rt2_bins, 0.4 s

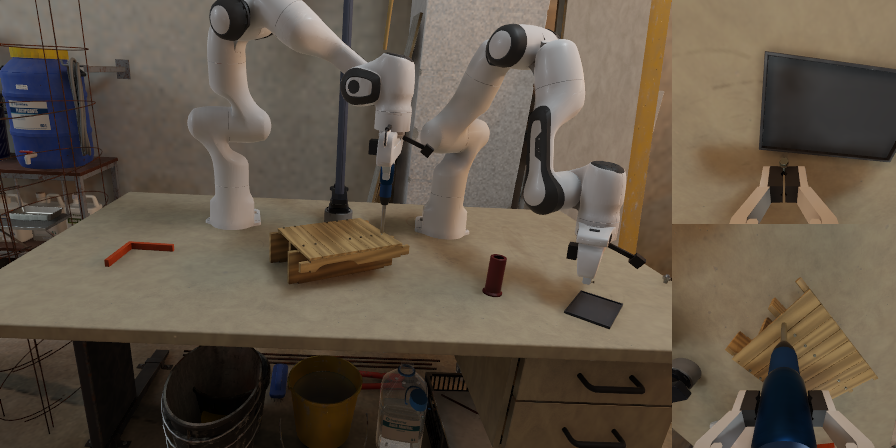R 369 113 270, 0 0 -100, 97 -26 0, 36. L 494 618 55, 4 5 -100, 82 -57 0, 2. Camera 1473 -35 515, -94 2 -33, 0 100 5

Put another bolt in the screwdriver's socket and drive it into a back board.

0 128 128 126 128 128 128 169 130 97 154 154 112 220 255
